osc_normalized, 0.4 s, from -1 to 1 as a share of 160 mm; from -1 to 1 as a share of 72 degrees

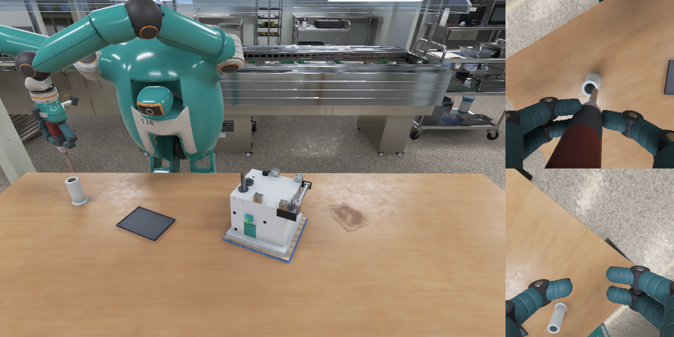R 393 -545 243, 0 2 -100, -75 -66 -1, 34, tips 0 -26 130, 12 25 131, -12 25 131. L 316 -245 215, -9 -9 -99, 47 88 -13, 21, tips 0 19 129, 12 -16 130, -12 -21 130. Base. Camera 1057 323 607, -84 0 -54, 0 100 0

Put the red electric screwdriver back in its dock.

[-0.008, -0.040, 0.004, -0.009, 0.000, -0.009, 0.47, 0.000, 0.000, 0.000, 0.000, 0.000, 0.000, 0.000, 0.000, 0.000, -0.007, -0.069, -0.305, 0.001, -0.004, 0.007, 0.91, 0.000, 0.000, 0.000, 0.000, 0.000, 0.000, 0.000, 0.000, 0.000, 0.000, 0.000, 0.000]
